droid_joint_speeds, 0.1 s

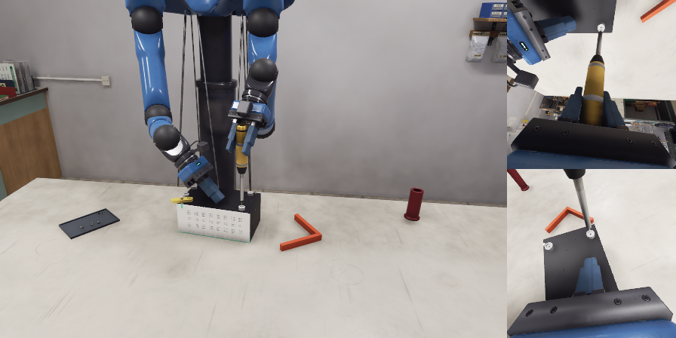R joints -24 23 78 35 -73 127, 574 141 115, 20 69 -70, 96 -27 1, 0. L joints 6 22 117 16 -102 -17, 618 206 282, 59 -22 -77, 35 94 0, 34. Torso joints 657. Base. Camera 1505 341 609, -91 -10 -39, -11 99 1

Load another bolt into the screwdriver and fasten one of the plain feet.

[0.00, 0.00, 0.00, 0.00, 0.00, 0.00, 1.00, 0.00, -0.04, -0.02, 0.00, 0.05, -0.02, 0.74, 0.000, 0.000, 0.000, 0.00]
